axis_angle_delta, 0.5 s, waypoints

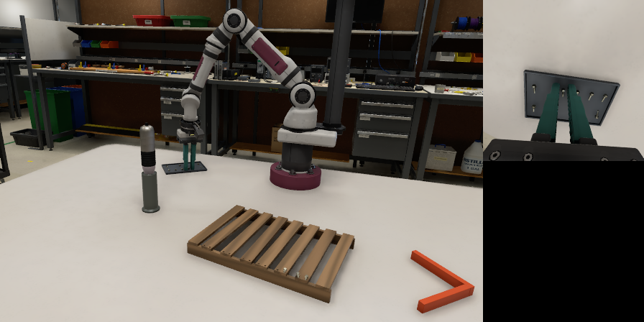R 38 -374 16, -9 -8 -99, 66 -75 0, 12. Camera 1126 136 428, -91 -27 -31, -29 96 3

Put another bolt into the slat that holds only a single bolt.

position: 0.0 0.0 0.0; gripper: 0.6
